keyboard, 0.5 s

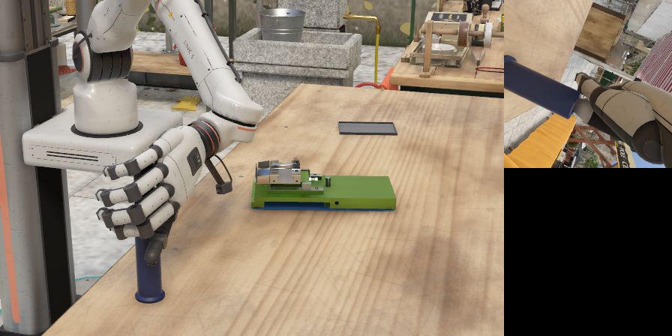R -236 502 1192, -94 28 -20, 22 3 -98, 0, tips 92 136 113, 33 114 149, 7 119 158, -19 111 150, -45 98 129. Base. Camera 1415, 0 34 94, 100 0 0

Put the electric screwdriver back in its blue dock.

> d16 r5 s2 thumb -2 0 1
